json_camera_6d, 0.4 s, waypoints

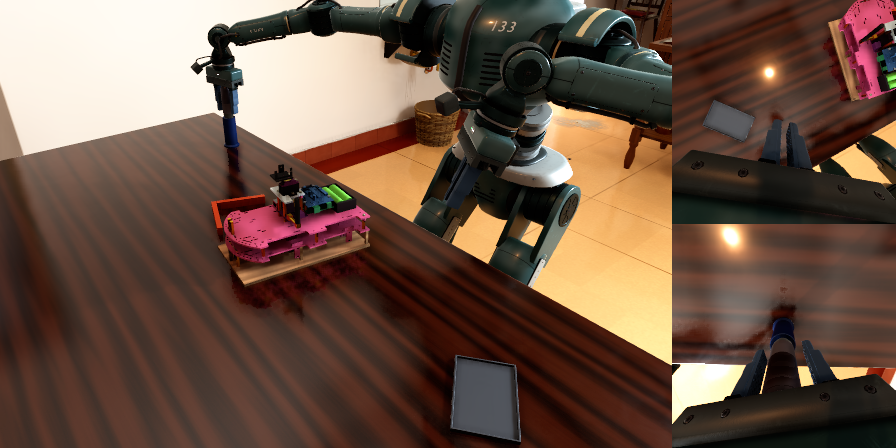R -329 -352 1594, 0 86 51, -80 -31 52, 50. L 181 -41 803, -34 80 49, 3 -51 86, 9. Base. Camera 634, 0 -86 -51
{"right": {"position": [-0.329, -0.352, 1.594], "rotation": [-0.605, 0.402, -0.688, -0.796, -0.307, 0.521], "gripper": 0.050}, "left": {"position": [0.181, -0.041, 0.803], "rotation": [-0.939, -0.310, -0.152, 0.030, -0.512, 0.859], "gripper": 0.009}, "base": [0.000, 0.000, 0.000]}

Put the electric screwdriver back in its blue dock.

{"right": {"position": [-0.329, -0.357, 1.592], "rotation": [-0.604, 0.402, -0.688, -0.797, -0.308, 0.520], "gripper": 0.050}, "left": {"position": [0.181, -0.041, 0.803], "rotation": [-0.939, -0.310, -0.152, 0.030, -0.512, 0.859], "gripper": 0.010}, "base": [0.000, 0.000, 0.000]}
